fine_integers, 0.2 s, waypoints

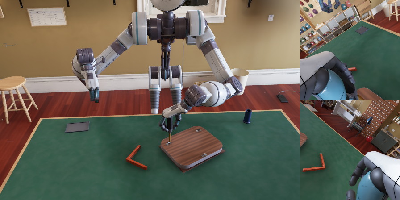R 606 -437 1056, 0 0 -100, 98 22 0, 3, tips 24 42 133, 27 75 135, 9 55 93. L 689 -28 913, -2 -2 -100, -3 100 -2, 22, tips 25 -38 153, 34 -81 154, 9 -81 154. Base. Camera 1793 -144 1795, -85 0 -53, 2 100 -3
60583,-43678,105586,19612,24527,86,255,2412,4171,13310,2690,7465,13501,889,5466,9253,68917,-2837,91282,405,-31244,381,2208,2486,-3844,15290,3371,-8122,15426,864,-8063,15378,0,0,0

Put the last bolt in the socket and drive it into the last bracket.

60563,-43681,105611,19612,24526,90,209,2409,4208,13323,2689,7463,13496,889,5468,9264,68921,-2831,91382,405,-31262,330,696,2496,-6350,14392,3190,-6772,15031,825,-6953,15000,4,-6,2
